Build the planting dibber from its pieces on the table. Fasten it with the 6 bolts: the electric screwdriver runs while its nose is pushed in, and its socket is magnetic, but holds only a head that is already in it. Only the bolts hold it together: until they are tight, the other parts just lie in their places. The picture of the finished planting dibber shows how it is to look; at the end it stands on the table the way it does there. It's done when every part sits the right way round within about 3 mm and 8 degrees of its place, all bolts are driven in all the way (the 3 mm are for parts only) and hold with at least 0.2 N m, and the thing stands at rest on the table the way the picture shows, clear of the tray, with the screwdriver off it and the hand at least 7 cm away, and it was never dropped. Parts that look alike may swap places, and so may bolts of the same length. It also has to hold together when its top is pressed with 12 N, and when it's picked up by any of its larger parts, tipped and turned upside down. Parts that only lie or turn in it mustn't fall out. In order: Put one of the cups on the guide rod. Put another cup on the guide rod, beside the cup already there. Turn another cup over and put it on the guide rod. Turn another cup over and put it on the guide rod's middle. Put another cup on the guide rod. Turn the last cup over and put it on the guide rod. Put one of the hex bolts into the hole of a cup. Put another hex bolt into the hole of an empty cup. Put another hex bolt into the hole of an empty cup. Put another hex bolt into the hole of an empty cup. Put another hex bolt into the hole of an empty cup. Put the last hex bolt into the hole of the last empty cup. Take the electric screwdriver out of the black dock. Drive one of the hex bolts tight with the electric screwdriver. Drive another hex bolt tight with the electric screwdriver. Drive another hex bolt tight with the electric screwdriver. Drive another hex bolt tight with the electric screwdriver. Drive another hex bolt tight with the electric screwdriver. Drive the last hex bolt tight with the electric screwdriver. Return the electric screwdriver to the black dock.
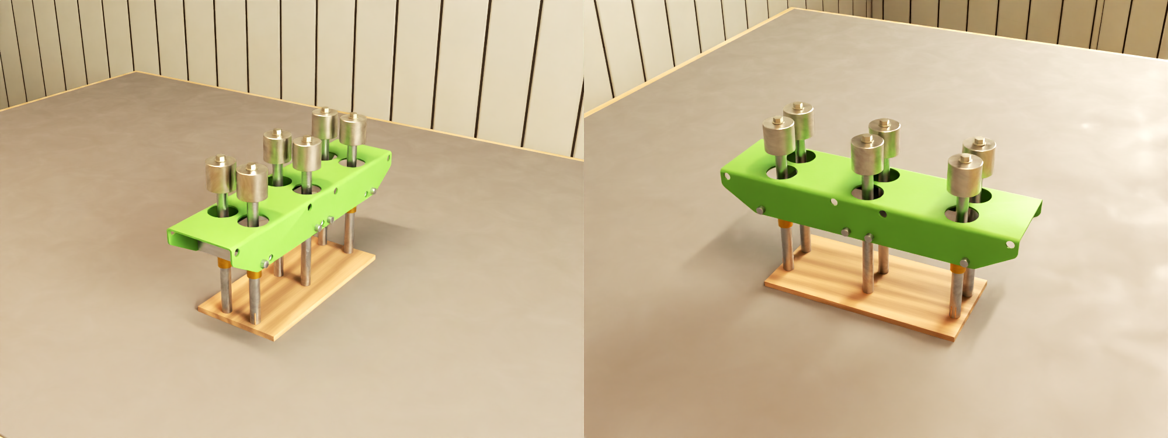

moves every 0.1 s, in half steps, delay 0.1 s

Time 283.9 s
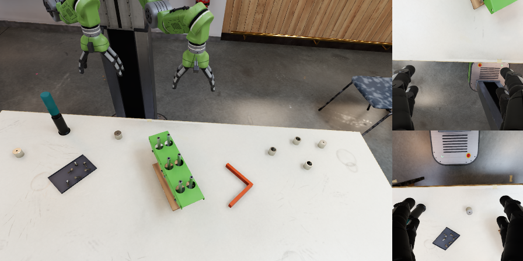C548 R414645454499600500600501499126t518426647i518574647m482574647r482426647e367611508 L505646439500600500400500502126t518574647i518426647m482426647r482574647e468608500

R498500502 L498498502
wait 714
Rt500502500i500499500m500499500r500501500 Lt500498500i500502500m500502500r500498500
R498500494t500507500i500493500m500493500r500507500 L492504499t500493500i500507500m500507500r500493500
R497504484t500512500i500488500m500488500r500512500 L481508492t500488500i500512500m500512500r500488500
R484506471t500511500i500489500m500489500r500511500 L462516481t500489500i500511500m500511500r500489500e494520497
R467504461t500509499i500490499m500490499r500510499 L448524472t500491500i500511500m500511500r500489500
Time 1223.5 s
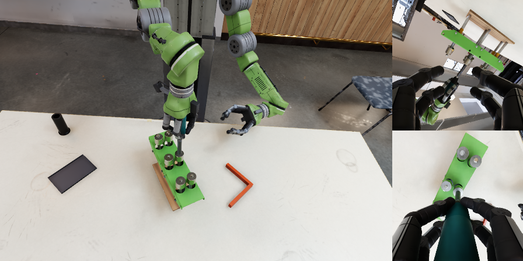C548 R496636370498600498555503583006t519489645i518512645m482512645r482489645e471591442 L542671411412501452542550424042t518529647i518471647m482471646r482529647e556630494

R496514502i507472484m507474486r507526485
Ri507472484m507474486r507526485
Ri507472484m507474486r507526485
Ri507472484m507474486r507526485
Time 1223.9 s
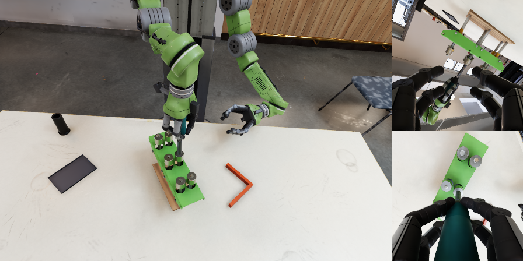C548 R496636370498600498555503583006t519489645i518512645m482512645r482489645e471591441 L542671411412501452542550424042t518529647i518471647m482471646r482529647e556630494

R496512502i507472484m507474486r507526485
R496514502i507472484m507474486r507526486
Ri507472484m507474486r507526486
R496514504i507472484m507474486r507526486
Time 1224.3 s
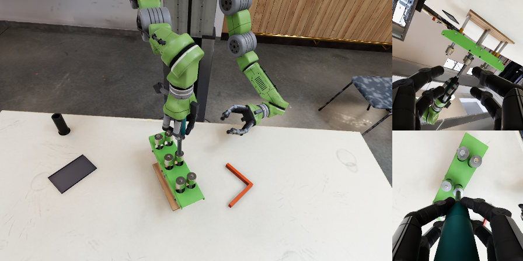C548 R496637370499600498555502583006t519490645i518512645m482512645r482489645e471591441 L542671411412501452542550424042t518529647i518471647m482471646r482529647e556630494

Ri507472484m508474486r507526485
Ri507473484m507473485r507526485
Ri507472484m507474486r507526486
Ri507472484m507474486r507526486
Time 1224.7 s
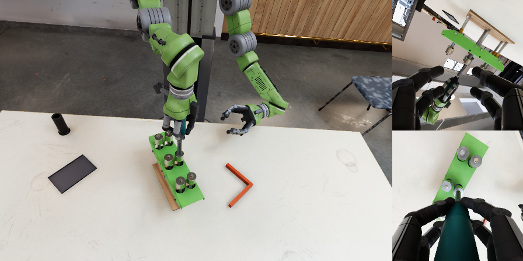C548 R496637370498600498555502584006t518489645i518512645m482512645r482489645e471591441 L542671411412501452542550424042t518529647i518471647m482471646r482529647e556630494

Ri507472484m507474486r507526486
Ri507472484m507474486r507526486
Ri507472484m507474486r507526486
Ri507472484m507474486r507526486
Ri507472484m507474486r507526486
Ri507472484m507474486r507526486
Ri507472484m507473486r507526486
Ri507472484m507473486r507526486
Ri507472484m507474486r507526486
Ri507472484m507474486r507526486
Ri507472484m507474486r507526486
Ri507472484m507473486r507526486
Ri507472484m507473486r507526486
Ri507472484m507474485r507526485
Ri507472484m507474485r507526485
Ri507472484m507474486r507526486
Ri507472484m507474486r507526485
Ri507472484m507474486r507526485
Ri507472484m507474486r507526485
Ri507472484m507474486r507526485
Ri507472484m507474486r507526485
Ri507472484m507474486r507526485
Ri507472484m507474486r507526485
Ri507472484m507474486r507526485
Ri507472484m507474486r507526485
Ri507472484m507474486r507526485
Ri507472484m507474486r507526485
Ri507472484m507474486r507526485
Ri507472484m507474486r507526485
Ri507472484m507474486r507526485
Ri507472484m507474486r507526485
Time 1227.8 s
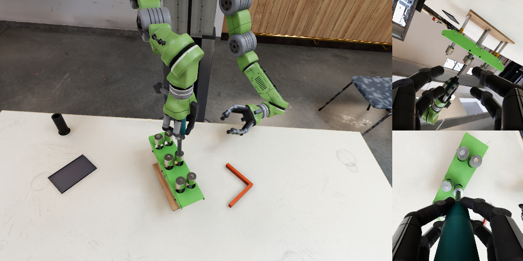C548 R496637370499600498555502583006t518489645i518512645m482512645r482489645e471591441 L542671411412501452542550424042t518529647i518471647m482471646r482529647e556630494

Ri507472484m507474486r507526485
Ri507472484m507474486r507526485
Ri507472484m507474486r507526485
Ri507472484m507474486r507526485
Ri507472484m507474486r507526485
Ri507472484m507474486r507526485
Ri507472484m507474486r507526485
Ri507472484m507474486r507526485
Ri507472484m507474486r507526485
Ri507472484m507474486r507526485
Ri507472484m507474486r507526485
Ri507472484m507474486r507526485
Ri507472484m507474486r507526485
R496510502i507472484m507474486r507526485
R496500502i507472484m507474486r507526485
R496490502i507472484m507474486r507526485
R496482502i507472484m507474486r507526485
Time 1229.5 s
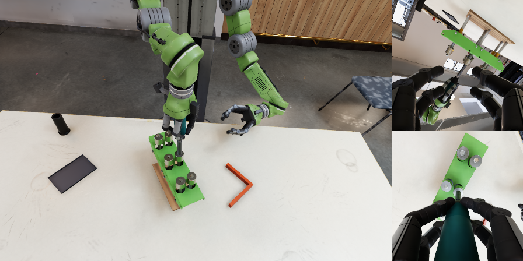C548 R496636370499600498555502583006t518489645i518512645m482512645r482489645e471591441 L542671411412501452542550424042t518529647i518471647m482471646r482529647e556630494

R496476504i507472484m507474486r507526485
R496466504i507472484m507474486r507526485
R496464504i507472484m507474486r507526485
R498474504i507472484m507474486r507526485
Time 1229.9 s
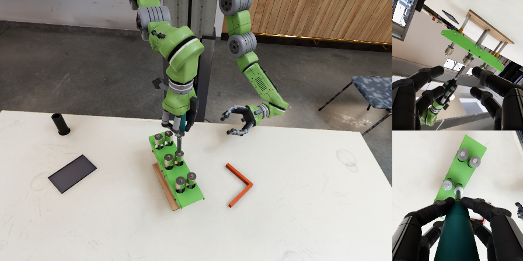C548 R496632369499600498555502583006t518489645i518512645m482512645r482489645e471589441 L542671411412501452542550424042t518529647i518471647m482471646r482529647e556630494

R498484504i507472484m507474486r507526485
R498492502i507472484m507474486r507526485
Ri507472484m507474486r507526485
Ri507472484m507474486r507526485
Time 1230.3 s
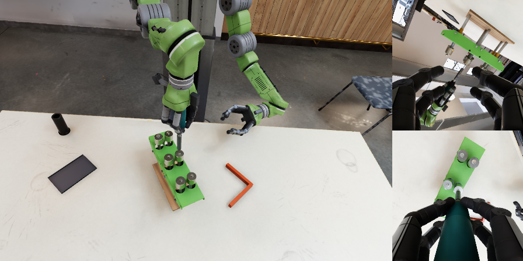C548 R496629370499600498555502583006t518489645i518512645m482512645r482489645e471587441 L542671411412501452542550424042t518529647i518471647m482471646r482529647e556630494

Ri507472484m507474486r507526485
Ri507472484m507474486r507526485
Ri507472484m507474486r507526485
Ri507472484m507474486r507526485
Ri507472484m507474486r507526485
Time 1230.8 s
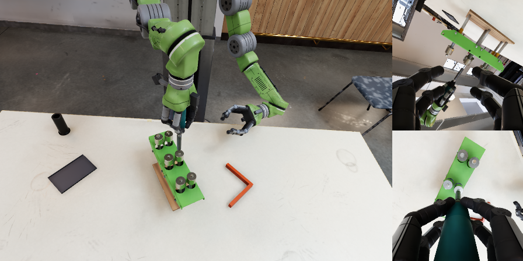C548 R496629370499600498555502583006t518489645i518512645m482512645r482489645e471587441 L542671411412501452542550424042t518529647i518471647m482471646r482529647e556630494

Ri507472484m507474486r507526485
Ri507472484m507474486r507526485
Ri507472484m507474486r507526485
Ri507472484m507474486r507526485
Ri507472484m507474486r507526485
Ri507472484m507474486r507526485
Ri507472484m507474486r507526485
Ri507472484m507474486r507526485
Ri507472484m507474486r507526485
Ri507472484m507474486r507526485
Ri507472484m507474486r507526485
Ri507472484m507474486r507526485
Ri507472484m507474486r507526485
Ri507472484m507474486r507526485
Ri507472484m507474486r507526485
Ri507472484m507474486r507526485
Ri507472484m507474486r507526485
Ri507472484m507474486r507526485
Ri507472484m507474486r507526485
Ri507472484m507474486r507526485
Ri507472484m507474486r507526485
Ri507472484m507474486r507526485
Ri507472484m507474486r507526485
Ri507472484m507474486r507526485
Ri507472484m507474486r507526485
Ri507472484m507474486r507526485
Ri507472484m507474486r507526485
Ri507472484m507474486r507526485
Ri507472484m507474486r507526485
Ri507472484m507474486r507526485
Ri507472484m507474486r507526485
Ri507472484m507474486r507526485
Ri507472484m507474486r507526485
Ri507472484m507474486r507526485
Ri507472484m507474486r507526485
Ri507472484m507474486r507526485
Ri507472484m507474486r507526485
Ri507472484m507474486r507526485
Ri507472484m507474486r507526485
Ri507472484m507474486r507526485
Ri507472484m507474486r507526485
Ri507472484m507474486r507526486
Ri507472484m507474486r507526486
Ri507472484m507474486r507526485
Ri507472484m507474486r507526485
Ri507472484m507474486r507526485
Ri507472484m507474486r507526485
Ri507472484m507474486r507526485
Ri507472484m507474486r507526485
Ri507472484m507474486r507526485
Ri507472484m507474486r507526485
Ri507472484m507474486r507526485
Ri507472484m507474486r507526485
Ri507472484m507474486r507526485
Ri507472484m507474486r507526485
Ri507472484m507474486r507526485
Ri507472484m507474486r507526485
Ri507472484m507474486r507526485
Ri507472484m507474486r507526485
Ri507472484m507474486r507526485
Ri507472484m507474486r507526485
Ri507472484m507474486r507526485
Ri507472484m507474486r507526485
Ri507472484m507474486r507526485
Ri507472484m507474486r507526485
Ri507472484m507474486r507526485
Ri507472484m507474486r507526485
Ri507472484m507474486r507526485
Ri507473484m507474486r507526485
Ri507473484m507474486r507526485
Ri507472484m507474486r507526485
Ri507472484m507474486r507526485
Ri507472484m507474486r507526485
Ri507473484m507474486r507526485
Ri507473484m507474486r507526485
Ri507472484m507474486r507526485
Ri507472484m507474486r507526485
Ri507472484m507474486r507526485
Ri507473484m507474486r507526485
Ri507473484m507474486r507526485
Ri507473484m507474486r507526485
Ri507472484m507474486r507526485
Ri507472484m507474486r507526485
Ri507473484m507474486r507526485
Ri507473484m507474486r507526485
Ri507473484m507474486r507526485
Ri507473484m507474486r507526485
Ri507473484m507474486r507526485
Ri507473484m507474486r507526485
Ri507473484m507474486r507526485
Ri507473484m507474486r507526485
Ri507473484m507474486r507526485
Ri507473484m507474486r507526485
Ri507473484m507474486r507526485
Ri507473484m507474486r507526485
Ri507473484m507474486r507526485
Ri507473484m507474486r507526485
Ri507473484m507474486r507526485
Ri507473484m507474486r507526485
Ri507473484m507474486r507526485
Ri507473484m507474486r507526485
Ri507473484m507474486r507526485
Ri507473484m507474486r507526485
Ri507473484m507474486r507526485
Ri507473484m507474486r507526485
Ri507473484m507474486r507526485
Ri507473484m507474486r507526485
Ri507473484m507474486r507526485
Ri507473484m507474486r507526485
Ri507473484m507474486r507526485
Ri507473484m507474486r507526485
Ri507473484m507474486r507526485
Ri507473484m507474486r507526485
Ri507473484m507474486r507526485
Ri507473484m507474486r507526485
Ri507473484m507474486r507526485
Ri507473484m507474486r507526485
Ri507473484m507474486r507526485
Ri507473484m507474486r507526485
Ri507473484m507474486r507526485
Ri507473484m507474486r507526485
Ri507473484m507474486r507526485
Ri507473484m507474486r507526485
Ri507473484m507474486r507526485
Ri507473484m507474486r507526485
Ri507473484m507474486r507526485
Ri507473484m507474486r507526485
Ri507473484m507474486r507526485
Ri507473484m507474486r507526485
Ri507473484m507474486r507526485
Ri507473484m507474486r507526485
Ri507473484m507474486r507526485
Ri507473484m507474486r507526485
Ri507473484m507474486r507526485
Ri507473484m507474486r507526485
Ri507473484m507474486r507526485
Ri507473484m507474486r507526485
Ri507473484m507474486r507526485
Ri507473484m507474486r507526485
Ri507473484m507474486r507526485
Ri507473484m507474486r507526485
Ri507473484m507474486r507526485
Ri507473484m507474486r507526485
Ri507473484m507474486r507526485
Ri507473484m507474486r507526485
Ri507473484m507474486r507526485
Ri507473484m507474486r507526485
Ri507473484m507474486r507526485
Ri507473484m507474486r507526485
Ri507473484m507474486r507526485
Ri507473484m507474486r507526485
Ri507473484m507474486r507526485
Ri507473484m507474486r507526485
Ri507473484m507474486r507526485
Ri507473484m507474486r507526485
Ri507473484m507474486r507526485
Ri507473484m507474486r507526485
Ri507473484m507474486r507526485
Ri507473484m507474486r507526485
Ri507473484m507474486r507526485
Ri507473484m507474486r507526485
Ri507473484m507474486r507526485
Ri507473484m507474486r507526485
Ri507473484m507474486r507526485
Ri507473484m507474486r507526485
Ri507473484m507474486r507526485
Ri507473484m507474486r507526485
Ri507473484m507474486r507526485
Ri507473484m507474486r507526485
Ri507473484m507474486r507526485
R497490506i507473484m507474486r507526485
R495484510i507473484m507474486r507526485
R490480519i507473484m507474486r507526485
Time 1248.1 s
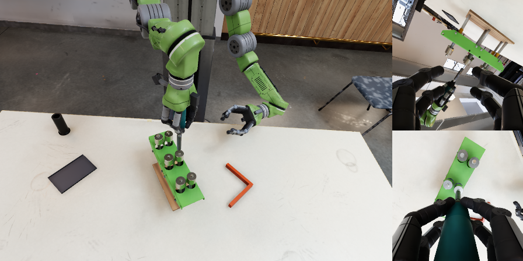C548 R496629370499600498555502583006t518489645i518512645m482512645r482489645e471587441 L542671411412501452542550424042t518529647i518471647m482471646r482529647e556630494

R484480529500498500500i507473484m507474486r507526485
R477482542500496500500i507473484m507474486r507526485e485498531
R470486553502496500500i507473484m507474486r507526485e480494544 Le502500498
R467492559502494500500i507473484m507474486r507526485e476492550
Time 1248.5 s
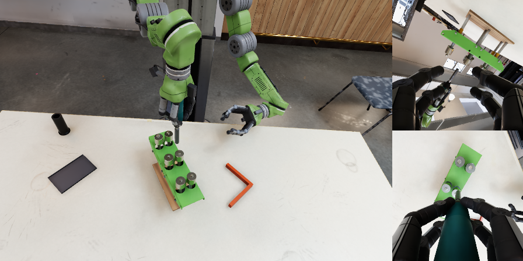C548 R493626375499600498554503584006t518489645i518512645m482512645r482489645e469588446 L542671411412501452542550424042t518529647i518471647m482471646r482529647e557629494

R469504561502494502500i507473484m507474486r507527485e478496554 Le496510504
R474504550i507473484m507474486r507526485
R480516544502496502500i507473484m507474486r507526484e485502537
R486512527i507473484m507474486r507526484 Le500498498
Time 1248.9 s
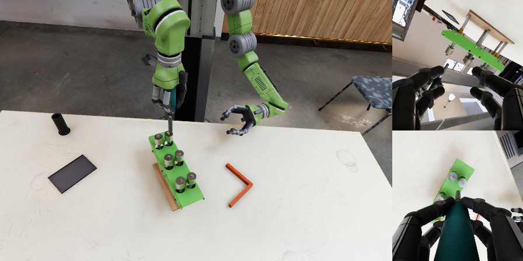C548 R487626387499600498551503586006t518489645i518512645m482512645r482489645e465588457 L542671411412501452542550424042t518529647i518471647m482471646r482529647e556630494

R491514517i507473484m507474486r507526485e493498515
R495510510502500500500i507473484m507474486r507526485 Le498506502
Ri507473484m507474486r507526485
Ri507473484m507474486r507526485
